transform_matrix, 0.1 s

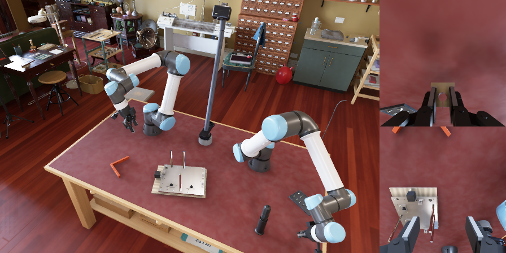R 395 -325 302, -12 32 -94, -94 -34 0, 62. L 499 739 55, -42 -21 -88, 49 -87 -3, 17. Camera 1372 488 1252, -72 -33 -61, -42 91 2
right matrix: 0.320 -0.940 -0.117 0.395 -0.885 -0.340 0.318 -0.325 -0.339 0.002 -0.941 0.302; gripper: 0.062
left matrix: 0.759 0.495 -0.424 0.499 0.448 -0.869 -0.212 0.739 -0.473 -0.029 -0.881 0.055; gripper: 0.017

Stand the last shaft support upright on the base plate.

right matrix: 0.319 -0.940 -0.117 0.395 -0.884 -0.340 0.319 -0.325 -0.340 0.002 -0.940 0.302
left matrix: 0.675 0.437 -0.594 0.502 0.333 -0.900 -0.282 0.741 -0.658 -0.008 -0.753 0.048; gripper: 0.009
